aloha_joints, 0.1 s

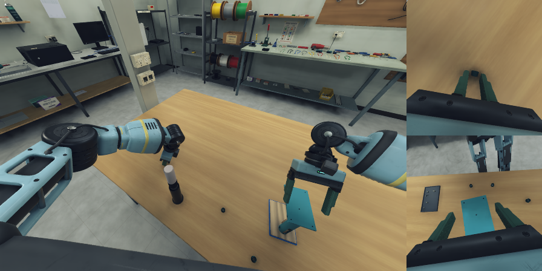R joints 95 56 -80 105 -67 107 -115, 356 -275 180, -60 12 -79, 21 98 -1, 92. L joints 101 23 -111 68 -105 80 -39, 572 251 17, 0 37 -93, 100 -1 0, 26. Torso joints 443. Base. Camera 175 9 601, 72 8 -69, 11 -99 0
[1.768, 0.394, -1.930, 1.181, -1.839, 1.393, -0.682, 0.23, 1.649, 0.972, -1.392, 1.830, -1.172, 1.861, -1.999, 0.83, 0.443, 0.000, 0.000, 0.000]

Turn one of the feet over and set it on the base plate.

[1.764, 0.392, -1.930, 1.176, -1.840, 1.390, -0.683, 0.23, 1.649, 0.971, -1.392, 1.830, -1.172, 1.861, -1.999, 0.83, 0.443, 0.000, 0.000, 0.000]
